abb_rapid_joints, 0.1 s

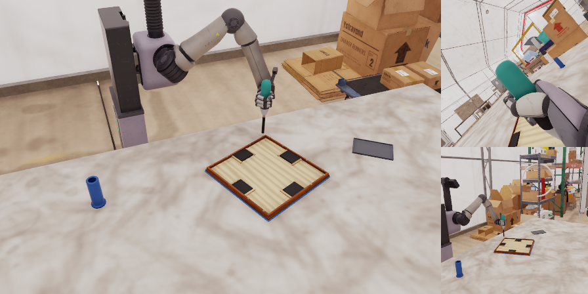R joints 131 6 -17 109 100 94 67, 357 -459 200, 17 -98 12, -98 -16 9, 0, tips 31 50 88, 16 28 64, 5 26 63, -7 23 59. Torso joints 643. Base. Camera -233 -1495 914, 28 74 -61, 94 -35 0
MoveAbsJ [130.8,5.9,-16.9,108.9,100.4,94.3,66.8], vmax, fine, tool0;
g_MoveTo 0.0;
Set_thumb [30.7,49.7,88.0];
Set_index [16.0,27.9,64.4];
Set_middle [4.7,25.7,63.2];
Set_ring [-7.5,22.7,59.3];
Set_torso [642.9];
Set_base [0.0,0.0,0.0];

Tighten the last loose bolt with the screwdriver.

MoveAbsJ [130.8,6.0,-16.8,108.9,100.5,94.2,66.7], vmax, fine, tool0;
Set_thumb [29.2,60.5,81.5];
Set_index [16.3,35.9,41.7];
Set_middle [5.0,39.7,47.2];
Set_ring [-8.5,34.7,43.3];
Set_base [0.1,-0.1,0.0];
